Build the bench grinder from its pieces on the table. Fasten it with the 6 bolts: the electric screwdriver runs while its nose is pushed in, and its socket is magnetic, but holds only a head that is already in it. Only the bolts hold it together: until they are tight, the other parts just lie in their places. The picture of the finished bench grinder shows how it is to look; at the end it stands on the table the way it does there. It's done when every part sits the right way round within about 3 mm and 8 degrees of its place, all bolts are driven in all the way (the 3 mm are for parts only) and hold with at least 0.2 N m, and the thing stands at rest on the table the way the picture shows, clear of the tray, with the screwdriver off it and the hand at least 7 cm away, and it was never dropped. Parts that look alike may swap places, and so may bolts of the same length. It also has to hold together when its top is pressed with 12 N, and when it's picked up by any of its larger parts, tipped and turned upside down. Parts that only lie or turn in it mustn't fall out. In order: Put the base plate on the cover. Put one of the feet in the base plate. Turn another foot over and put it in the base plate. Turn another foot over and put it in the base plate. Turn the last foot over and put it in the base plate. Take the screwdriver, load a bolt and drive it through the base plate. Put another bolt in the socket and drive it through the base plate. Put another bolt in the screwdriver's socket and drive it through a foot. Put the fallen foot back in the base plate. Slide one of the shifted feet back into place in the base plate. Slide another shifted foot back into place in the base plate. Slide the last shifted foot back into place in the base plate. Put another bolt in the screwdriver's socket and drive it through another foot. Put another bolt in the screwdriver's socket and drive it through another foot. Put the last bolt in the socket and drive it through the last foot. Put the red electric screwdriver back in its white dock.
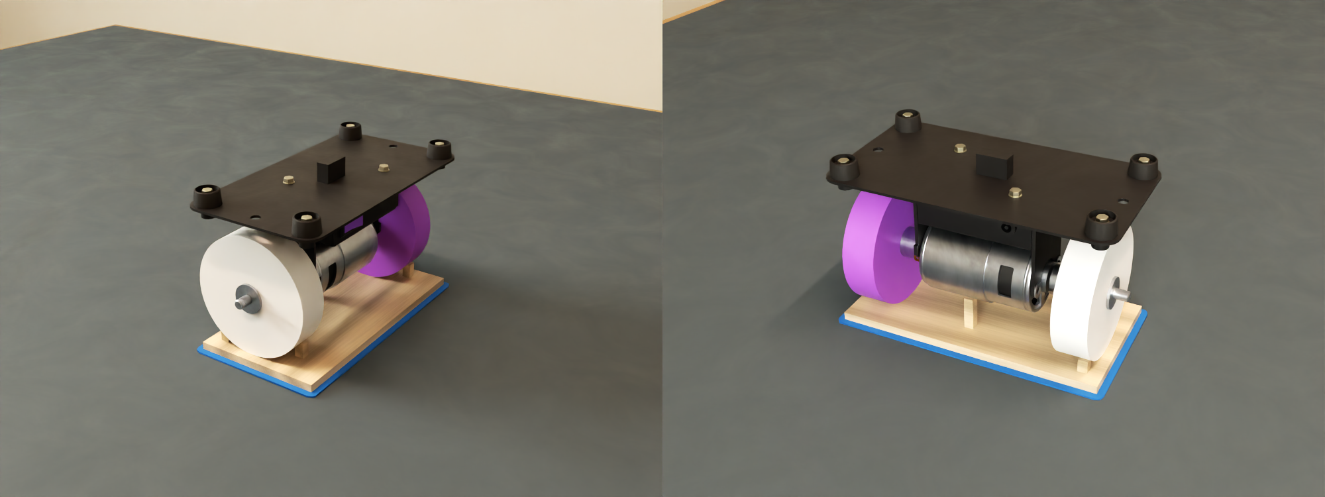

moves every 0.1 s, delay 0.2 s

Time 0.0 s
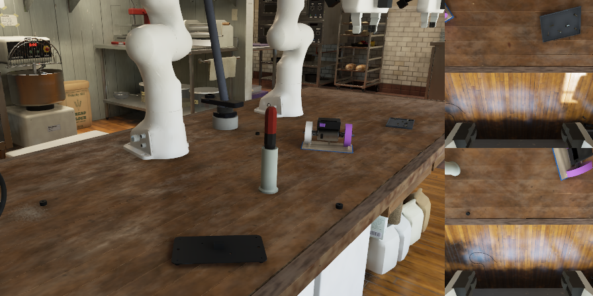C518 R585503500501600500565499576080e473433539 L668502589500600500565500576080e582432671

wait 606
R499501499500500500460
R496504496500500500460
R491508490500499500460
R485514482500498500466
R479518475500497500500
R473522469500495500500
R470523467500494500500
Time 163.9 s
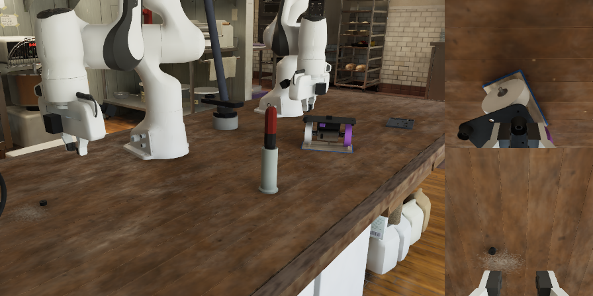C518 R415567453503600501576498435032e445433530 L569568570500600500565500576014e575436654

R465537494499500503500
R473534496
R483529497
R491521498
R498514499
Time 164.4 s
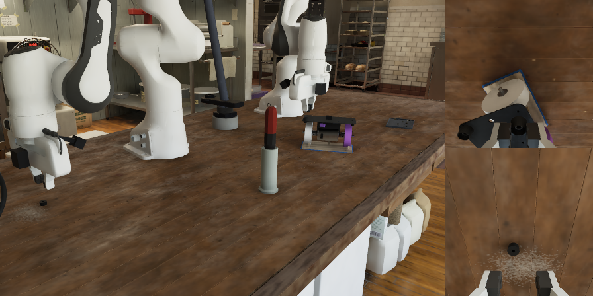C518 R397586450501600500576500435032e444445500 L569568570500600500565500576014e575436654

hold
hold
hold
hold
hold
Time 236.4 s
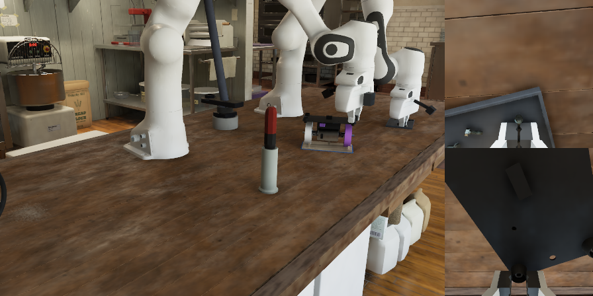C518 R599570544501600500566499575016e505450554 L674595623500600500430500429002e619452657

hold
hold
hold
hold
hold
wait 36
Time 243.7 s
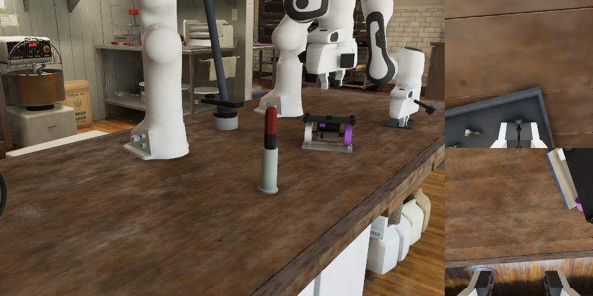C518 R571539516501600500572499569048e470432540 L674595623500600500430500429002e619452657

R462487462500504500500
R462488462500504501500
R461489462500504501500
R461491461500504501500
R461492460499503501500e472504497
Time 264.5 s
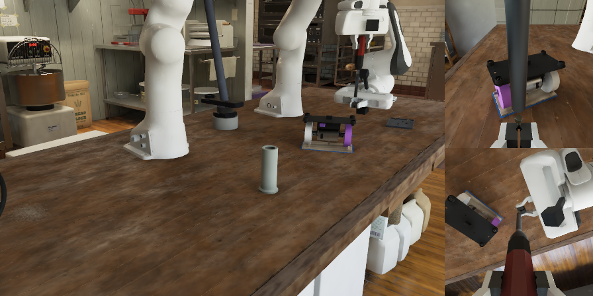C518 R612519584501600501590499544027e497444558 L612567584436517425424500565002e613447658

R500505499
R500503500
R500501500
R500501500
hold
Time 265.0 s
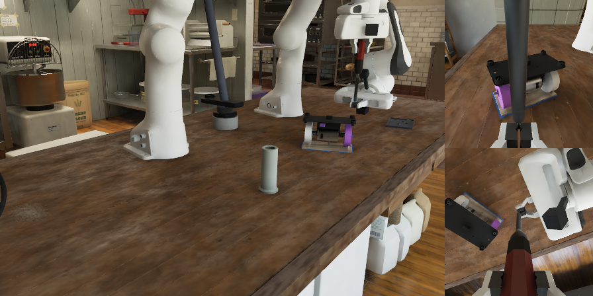C518 R612522584500600501591499541027e497445558 L612567584436517425424500565002e613447658

R500501500
R500501500 L500499500
hold
R500502500
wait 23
R500501500
R500498500
R500497500500497500500
R500498500500490499500
R500498500500484499500
R500499500500483500500
R500499500500487500500
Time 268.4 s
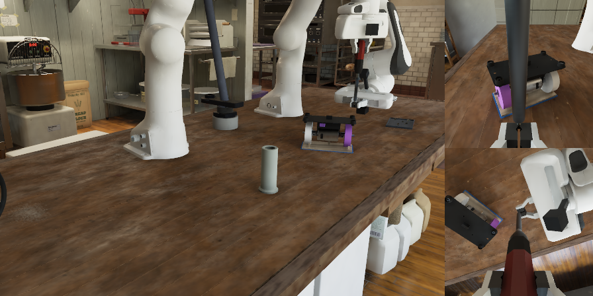C518 R612522584501600500588499547027e497445558 L612566584436517425424500565002e613447658

R500500501
R500500500
R500501500500500500500
hold
R500501500
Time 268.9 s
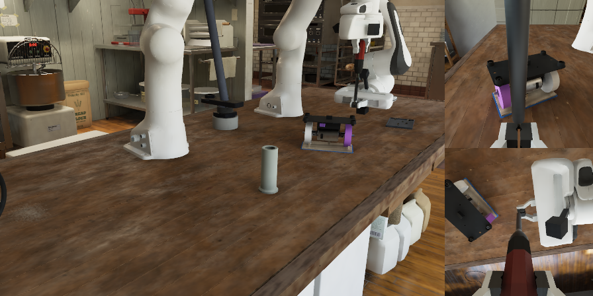C518 R612522584501600501578499563027e497445558 L612567584436517425424500565002e613447658

R500502500
hold
R500503500
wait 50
R500501500
R499498500
R499498500
hold
hold
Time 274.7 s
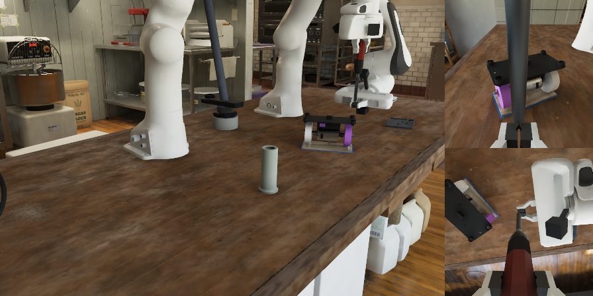C518 R612522584501600501578499563027e497445558 L612567584436517425424500565002e613447658

R500500499
R500501499
hold
R500501500
R500502500
hold
R500502500
hold
R500503500
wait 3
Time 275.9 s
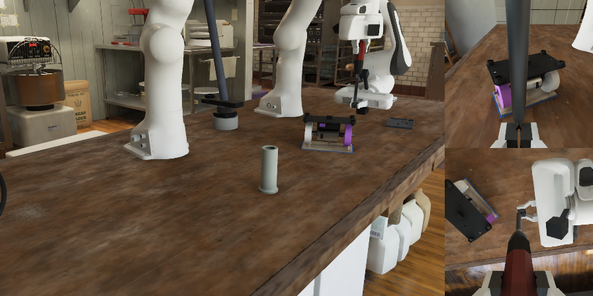C518 R612522584501600501578499563027e497445558 L612567584436517425424500565002e613447658

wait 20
R500502500
R500500500
R500498500500499500500
R500498500500493500500
R500499500500486500500
R500499500500483500500
R500499500500484500500
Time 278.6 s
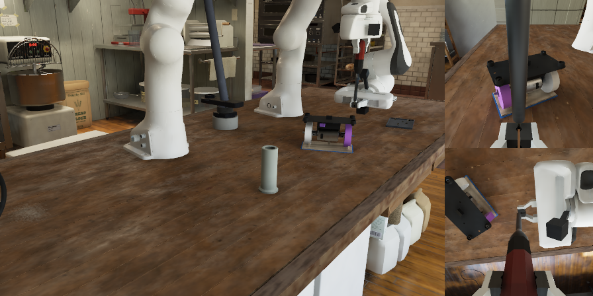C518 R612522584501600501573499568027e497445557 L612567584436517425424500565002e613447658

R500499500500490499500 L500500500500500500497
R500500500
R500500499500500500500
R500501500 L500500500500500500506
R500502500
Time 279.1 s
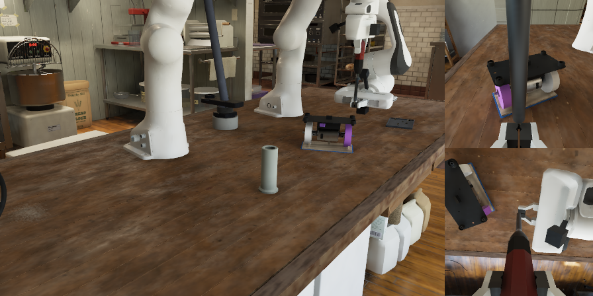C518 R612522584501600501559499581027e497444557 L612567584436517425424500565001e613447658

R500502500
R500502500
R500502500
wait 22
R500501500
R500499500
R500498500500495500500
R500498500500488500500
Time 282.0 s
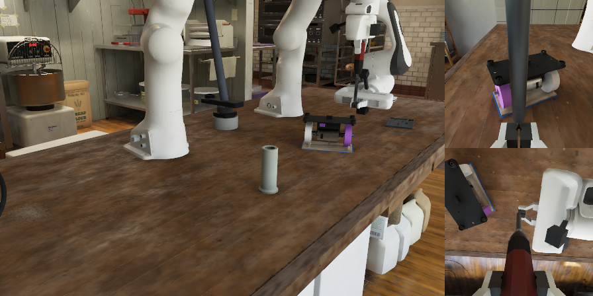C518 R612522584501600501559499581027e497445557 L612567584436517425424500565002e613447658

R500498500500484500500
R500499500500483500500
R500499501500487499500
R500500500
hold
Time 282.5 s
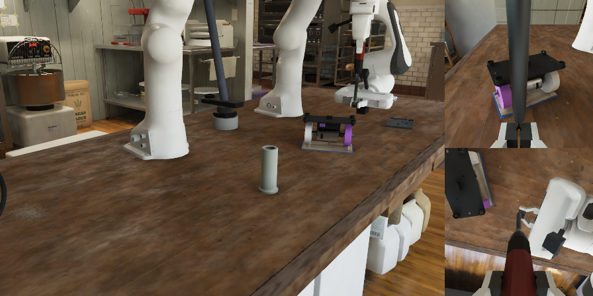C518 R612522585501600501538499592027e498445556 L612566584436517425424500565002e613447658

R500501500
R500501500500500500500
hold
R500500500
R501501500
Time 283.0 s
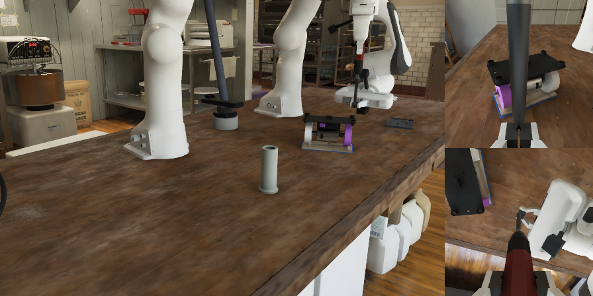C518 R612522584501600501536499593027e497444556 L612567584436517425424500565002e613447658

hold
R500501500
R500501500
hold
hold
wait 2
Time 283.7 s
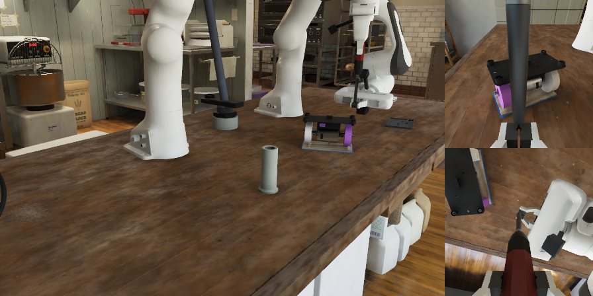C518 R612522585501600501536499593027e498445556 L612567584436517425424500565002e613447658

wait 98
L500500500500500500514
L500500500500500500509
hold
hold
hold
hold
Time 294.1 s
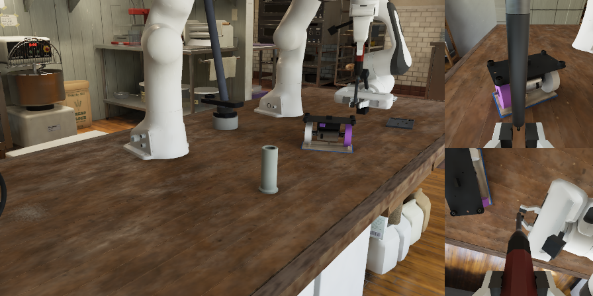C518 R612523584501600501536499593027e498445556 L612567584436517425424500565011e613447658

hold
L503499503
L506497507499500500500
R500494500 L513496514497501497500
R499488499500501500500 L518496519494502492500
R494478493500503500500 L522497522491503486500
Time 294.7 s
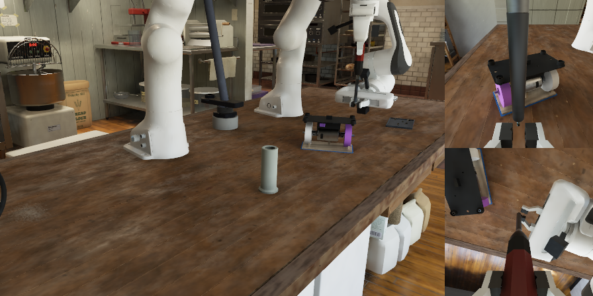C518 R612523585501600501536499593027e498445556 L613566585436517425424500565011e613447659

R488474485500505500500 L522499522487505481500
R480476473500508500500 L523500520486506478500
R473485464500510501500 L522500519486506477500
R470494458500512501500 L522499517487507475500
R471502458500512501500 L522500516488507474500
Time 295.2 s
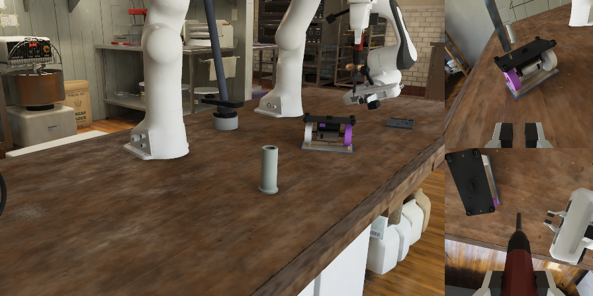C518 R607513578502600501543498590027e490440554 L624565596436521426433533567011e614446664

R473511459500511501500 L521501514488508474500
R475518461500511501500 L519503513489509474500
R481524470500509501500 L519503512491510473500
R489526482499506500500 L520503512492511472500
R495522492 L520503512493512472500
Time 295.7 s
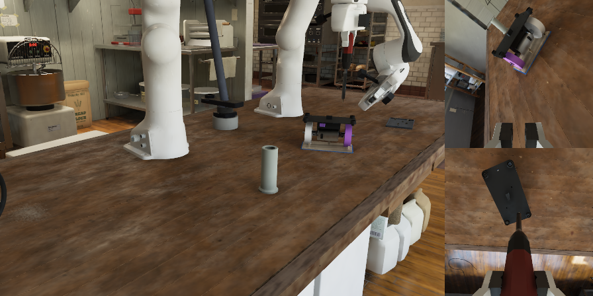C518 R593516557501600501561498579027e476434547 L635565604439533428469573561011e613444667

R499514497 L518504512494513473500
R500506499500500500500 L518504511496514473500
R500502500 L518505511497515473500
L519505511498517473500
L519506511500517474500
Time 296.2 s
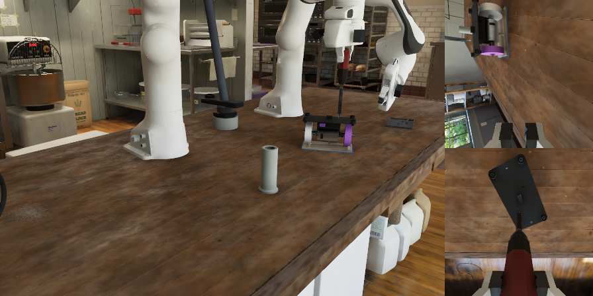C518 R590526551501600500565499576027e476434547 L645567611445554436524583551011e609441669

L518506510501518475500
L517508510503519475500
L517509510504520476500
L517509510505521477500
L517510510507521478500
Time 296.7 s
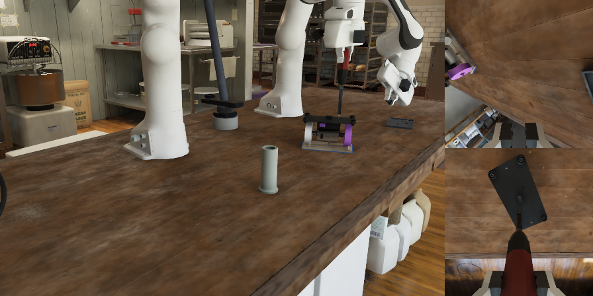C518 R590526551501600500565499576027e476434547 L655571617459577452573560532011e605440668

L517512510508521479500
L517514510510521480500
L517517510511522481500
L515520508512521483500
L513523507513520485500
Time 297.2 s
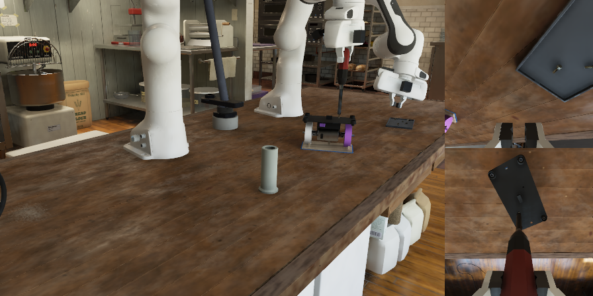C518 R590526551501600500565499576027e476434547 L665576623479595475597523502011e605440666

L508523504511517488500
L503522503509512491500
L500518502505506495500
L499515501
L500509500
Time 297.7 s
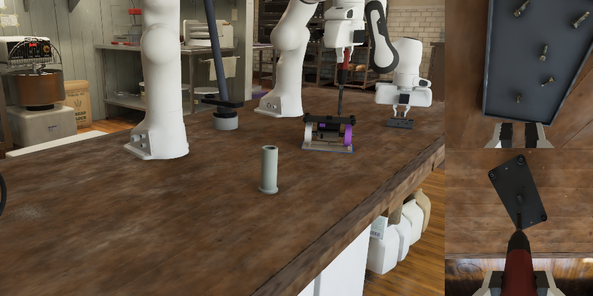C518 R590526551501600500565499576027e476434547 L671587626498600498596501470011e611446658

hold
hold
hold
hold
hold
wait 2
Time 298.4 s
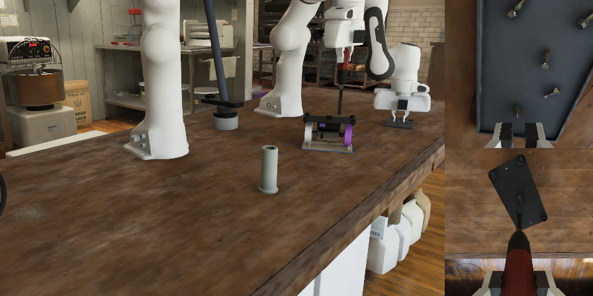C518 R590526551501600500565499576027e476434547 L671591626500600500595500469011e613448655

hold
hold
hold
hold
hold
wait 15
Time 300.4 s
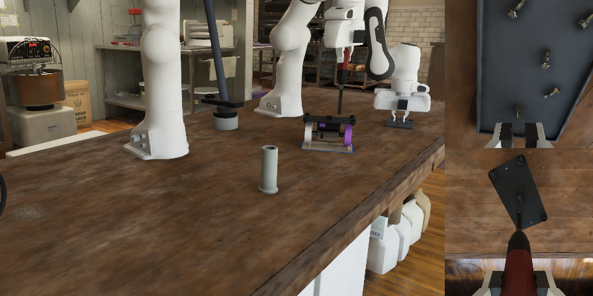C518 R590526551501600500565499576027e476434547 L671591626500600500595500469011e613448655

hold
hold
hold
hold
hold
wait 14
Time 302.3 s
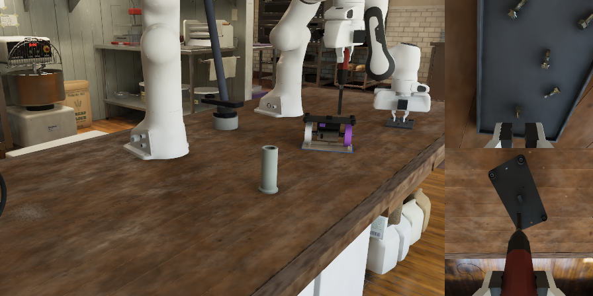C518 R590526551501600500565499576027e476434547 L671591626500600500595500469011e613448655

hold
hold
hold
hold
hold
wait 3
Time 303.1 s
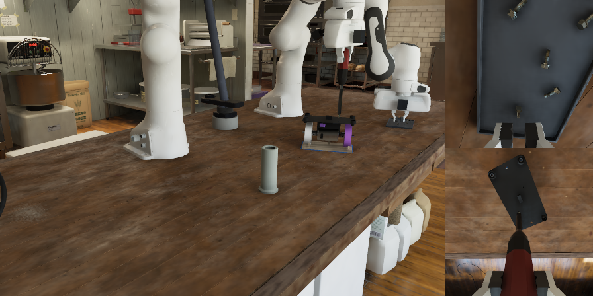C518 R590526551501600500565499576027e476434547 L671591626500600500595500469011e613448655

hold
hold
hold
hold
hold
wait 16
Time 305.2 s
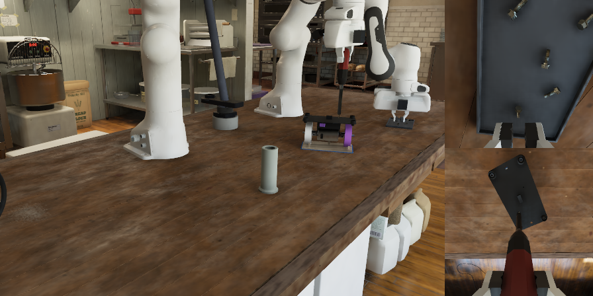C518 R590526551501600500565499576027e476434547 L671591626500600500595500469011e613448655

hold
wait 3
R500502500 L500502500
R500504499 L500505499
R500505499 L499507499501501500500
R501503500 L499507499
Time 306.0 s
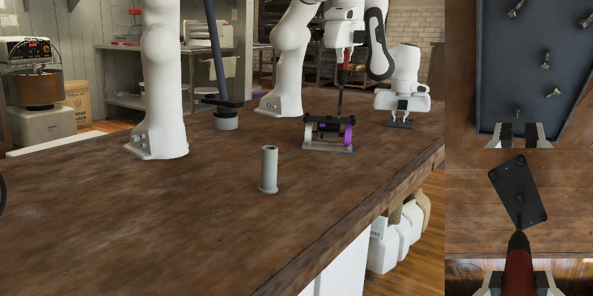C518 R590526551501600500565499576027e477434547 L671592626500600500595500469011e613448655

R500502500 L500506499
R500501500 L500504500
R500501499 L500502499
L500502500
R500501500
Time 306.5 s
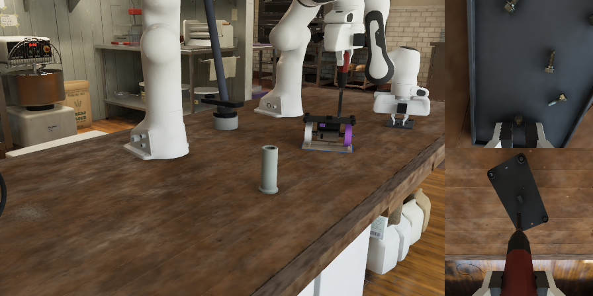C518 R590528551501600500565499576027e477434547 L670595626500600501595500468011e615450654

L500501500500500500497
R500501500 L500501499500500500506
R501501500
L500500500500500500497
hold
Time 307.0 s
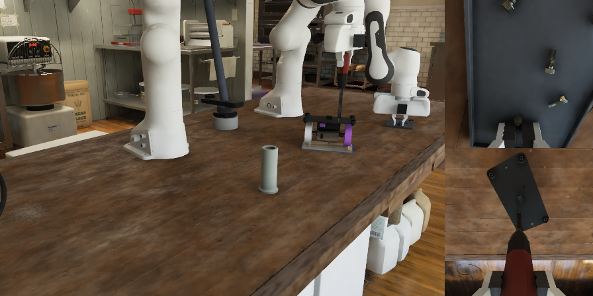C518 R590529551501600500565499576027e478434547 L670595626500600501595500468006e615451653

L500500500500500500497
hold
hold
hold
hold
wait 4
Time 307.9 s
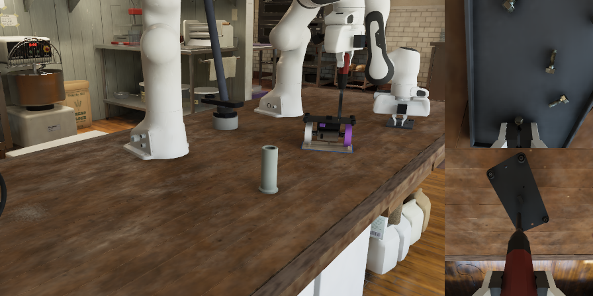C518 R590529551501600500565499576027e478434547 L670595626500600501595500468002e615451653

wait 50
R500500500
R500503500
R500504500
R500504500
R500504500
R500505500
R500505500
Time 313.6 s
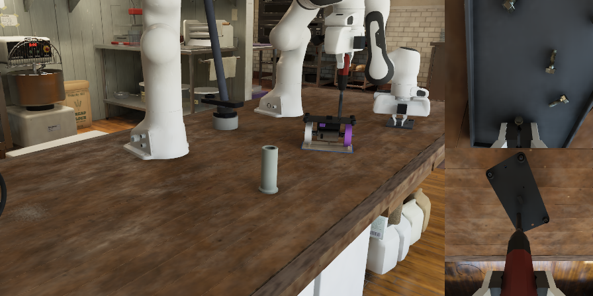C518 R590530551501600500565499576027e478435547 L670595626500600501595500468002e615451653

hold
hold
R499505500
hold
hold
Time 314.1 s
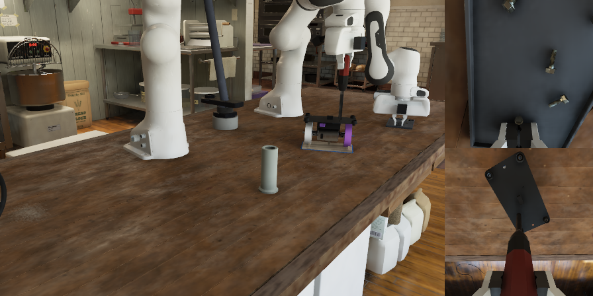C518 R590531551502600500565499576027e479435547 L670595626500600501595500468002e615451653

R499505500
hold
hold
R499505500
R499506500
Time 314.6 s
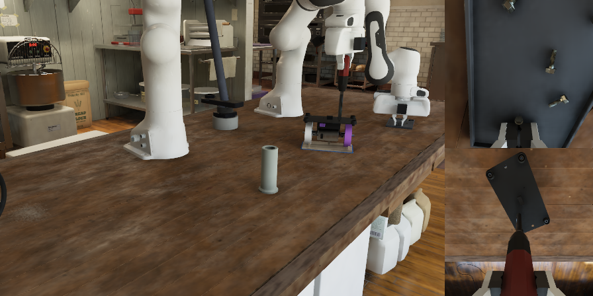C518 R590531551501600500565500576027e479435547 L670595626500600501595500468002e615451653

hold
R499506500
hold
hold
R499507501
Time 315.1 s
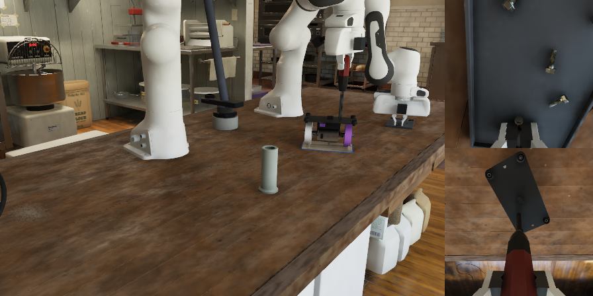C518 R590531551501600500565499576027e479435547 L670595626500600501595500468002e615451653

hold
hold
hold
R498506500
hold
